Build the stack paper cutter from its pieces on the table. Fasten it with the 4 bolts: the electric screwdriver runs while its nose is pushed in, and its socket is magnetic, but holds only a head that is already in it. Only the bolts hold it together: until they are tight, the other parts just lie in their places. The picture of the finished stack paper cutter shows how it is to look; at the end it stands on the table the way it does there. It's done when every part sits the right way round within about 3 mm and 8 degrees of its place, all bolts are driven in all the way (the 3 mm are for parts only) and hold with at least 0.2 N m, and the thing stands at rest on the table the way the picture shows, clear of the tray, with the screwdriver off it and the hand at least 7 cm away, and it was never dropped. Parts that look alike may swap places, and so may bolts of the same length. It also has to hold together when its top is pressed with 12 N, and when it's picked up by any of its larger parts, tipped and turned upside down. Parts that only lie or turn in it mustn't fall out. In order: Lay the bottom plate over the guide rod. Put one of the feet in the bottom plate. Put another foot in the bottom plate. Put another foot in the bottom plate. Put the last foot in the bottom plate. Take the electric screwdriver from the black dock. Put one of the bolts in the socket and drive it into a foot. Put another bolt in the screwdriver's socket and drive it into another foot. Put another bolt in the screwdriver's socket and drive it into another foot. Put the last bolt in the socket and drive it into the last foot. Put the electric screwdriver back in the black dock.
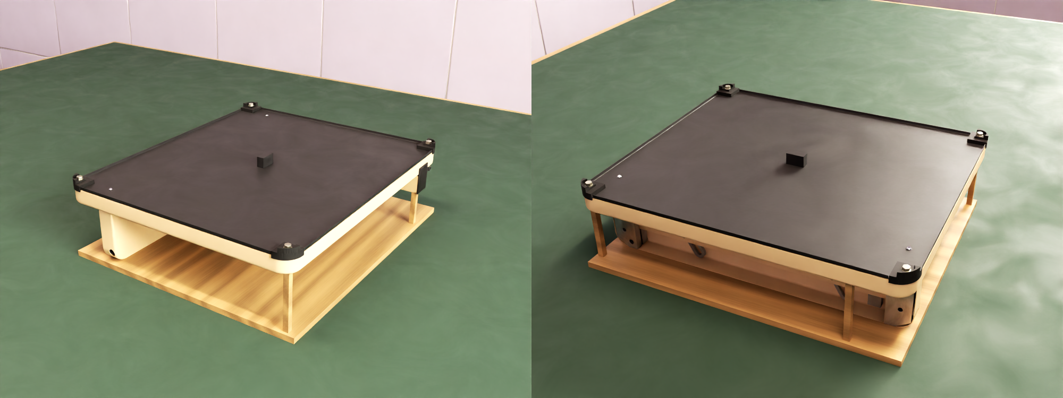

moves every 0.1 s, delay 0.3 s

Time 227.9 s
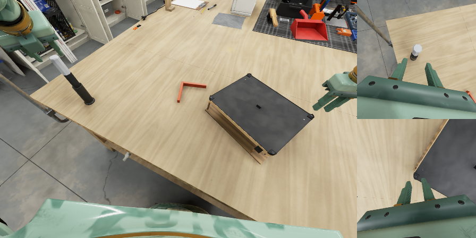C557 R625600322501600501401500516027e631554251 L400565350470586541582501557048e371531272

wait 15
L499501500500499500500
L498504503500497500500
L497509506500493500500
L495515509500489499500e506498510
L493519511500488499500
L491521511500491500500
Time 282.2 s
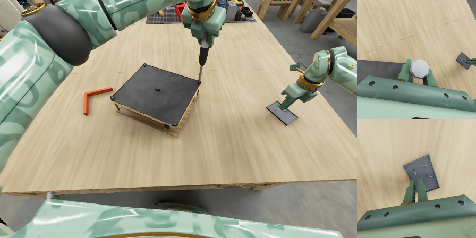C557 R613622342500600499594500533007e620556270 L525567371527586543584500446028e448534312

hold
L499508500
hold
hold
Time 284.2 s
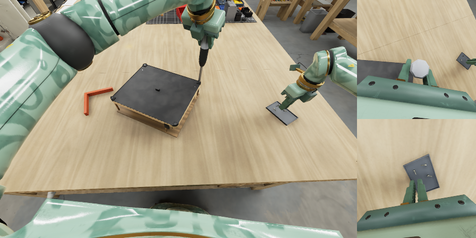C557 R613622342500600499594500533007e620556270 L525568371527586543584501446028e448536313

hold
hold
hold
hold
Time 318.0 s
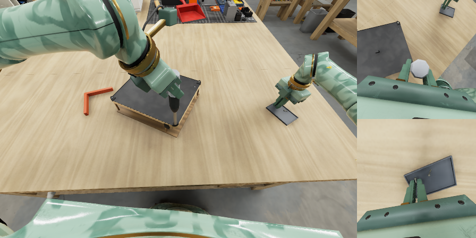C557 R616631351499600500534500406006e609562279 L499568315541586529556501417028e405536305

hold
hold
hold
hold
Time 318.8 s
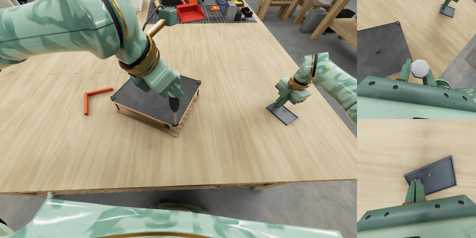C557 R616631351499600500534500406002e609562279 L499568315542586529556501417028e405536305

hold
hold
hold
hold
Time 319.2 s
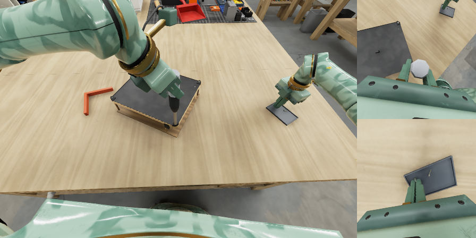C557 R616631351499600500534500406002e609562279 L499568315542586529556501417028e405536305

hold
hold
hold
hold
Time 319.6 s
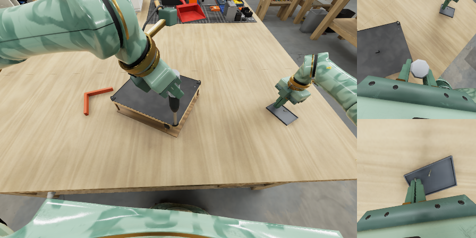C557 R616631351499600500534500406002e609562279 L499568315542586529556501417028e405536305

hold
hold
hold
hold
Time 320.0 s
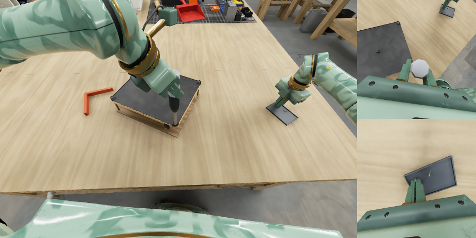C557 R616631351499600500534500406002e609562279 L499568315542586529556501417028e405536305

hold
hold
hold
hold
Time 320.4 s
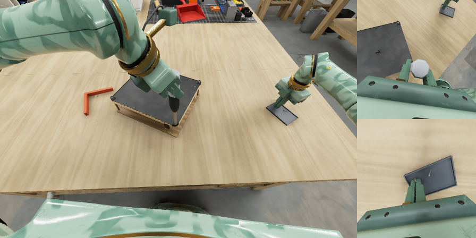C557 R616631351499600500534500406002e609562279 L499568315542586529556501417028e405536305

hold
hold
hold
hold
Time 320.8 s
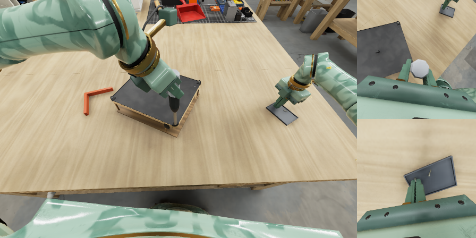C557 R616631351499600500534500406002e609562279 L499568315542586529556501417028e405536305

hold
hold
hold
hold
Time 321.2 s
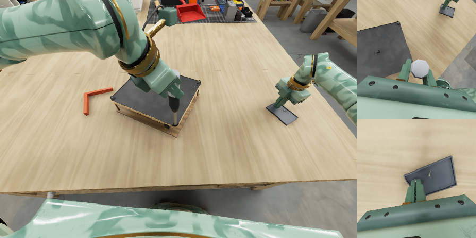C557 R616631351499600500534500406002e609562279 L499568315542586529556501417028e405536305

hold
hold
hold
hold
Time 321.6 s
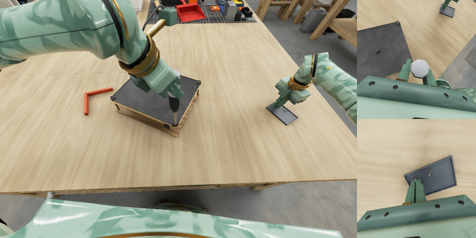C557 R616631351499600500534500406002e609562279 L499568315542586529556501417028e405536305

hold
hold
hold
hold
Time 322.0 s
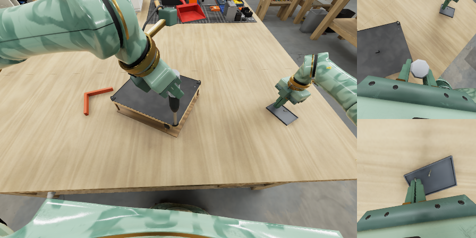C557 R616631351499600500534500406002e609562279 L499568315542586529556501417028e405536305

hold
hold
R500499500 L501504500
R500495500 L501500499
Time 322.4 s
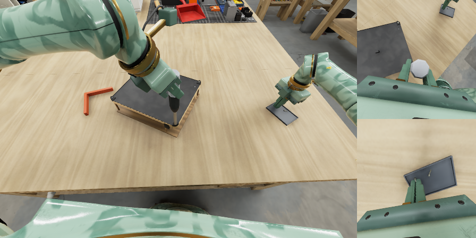C557 R616631351499600500534500406002e609562279 L499568315542586529556501417028e405536305

R499489500500499500500 L502493500
R498481499501498501500 L504485502499499499500
R493477498502494502500 L509478507498497497500
R486478495503487504500 L516477515496495493500
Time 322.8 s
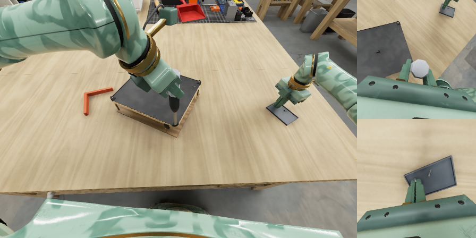C557 R616630350499600500534500406002e610561278 L499567314541586529556501417028e406534305

R478483493506479507500 L524482524493492490500
R469487490510471509500 L533489532490489488500
R463491487513465510500 L539493536488488487500
R460492486516462510500 L541497538488488486500
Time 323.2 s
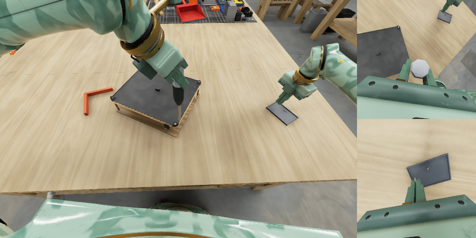C557 R612621349495600503546505412002e616559274 L504560319545585527560493420028e410532307

R459492486518462509500 L539502537488488487500
R459491486520463507500 L535506532488489488500
R458490486522463506500 L529507525489490490500
R457490486524463505500 L519507516492493493500
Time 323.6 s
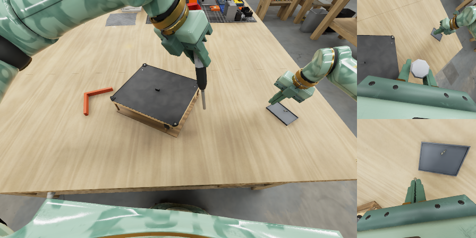C557 R596617345478596516581527448002e623561262 L520558335556580520569468435028e423537311

R457490485526465504500 L510506509496496496500
R458490485528467502500 L504502503
R458490486530468501500
R458491486531469500500
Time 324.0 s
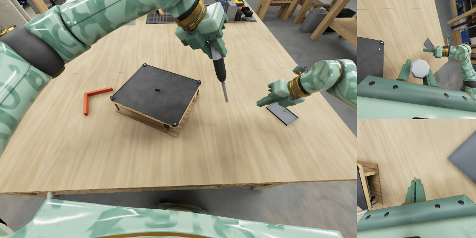C557 R578613339459587529591541506002e627564253 L531561344563576516571452449028e431542312

R461491486531472499500
R465491487529476498500
R471492489525481499500
R479495492517487499500
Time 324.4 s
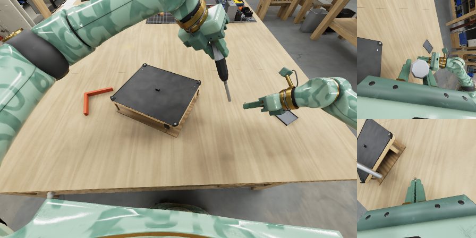C557 R560609333443572541576526560002e629567246 L531562345563576516571451449028e432542312

R488497495510493500500
hold
hold
hold
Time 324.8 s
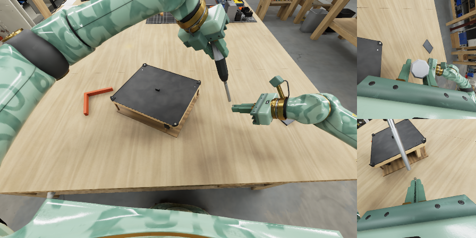C557 R550606329434559546558501581002e628569243 L531562345563576516571451449028e432542312

hold
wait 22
R499498500501500499506
R497495502
R495492504
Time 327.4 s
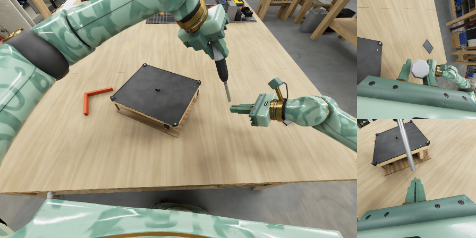C557 R549605329433558547558500582002e628569243 L531562345563576516571451449028e432542312

R495490504
R496490504
R496492502
R497494502
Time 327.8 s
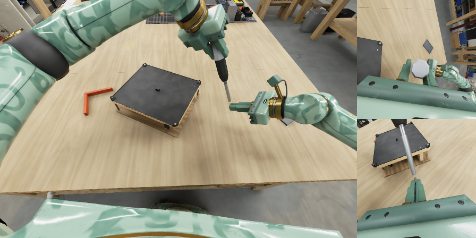C557 R548603331434558547558499582002e628569245 L531562345563576516571451449028e432542312

R497492502501499501500 L500500499
R496491503
R496490502
R496491502502500501500
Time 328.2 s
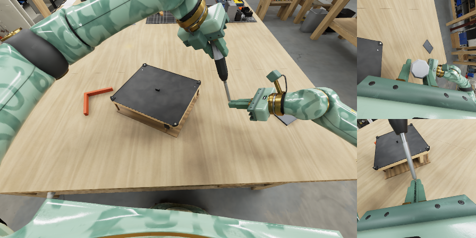C557 R547601332434559547557500582002e627569247 L531561345563576517571451449028e431542312

hold
R498495500502500501506
R498495500501500501506
R499496500
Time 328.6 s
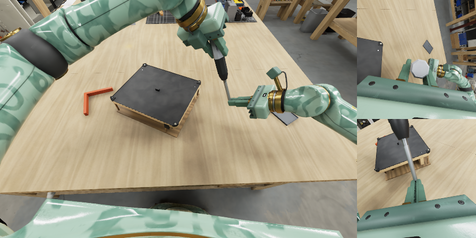C557 R546599332434559547557499582003e627569248 L531561345563575517571451450028e431542312

R499499499
R501501499
R501502498
R501502499
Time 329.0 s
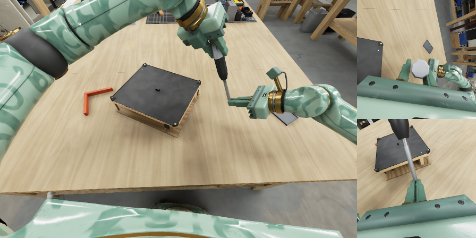C557 R546600332434559547558499582003e627569247 L531561345563576517571451450029e431542312

hold
hold
R500499499 L500499499499500499500
hold
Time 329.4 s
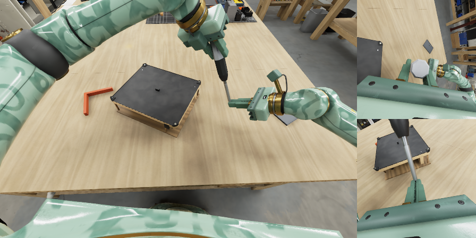C557 R546601332434558547557499582002e627569246 L531562345563576517571452449029e431542312

hold
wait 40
R499500500500500500515
R499500500500500500506
hold
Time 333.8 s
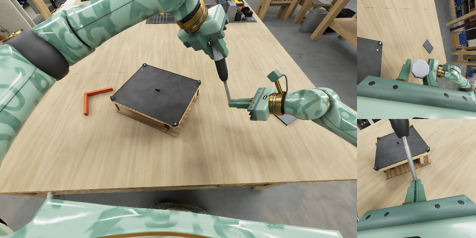C557 R547601331434558547557499582002e628569246 L531562345563576516571451450029e431542312

R500499499
R501499498
R503498497
R507498495 L499497500
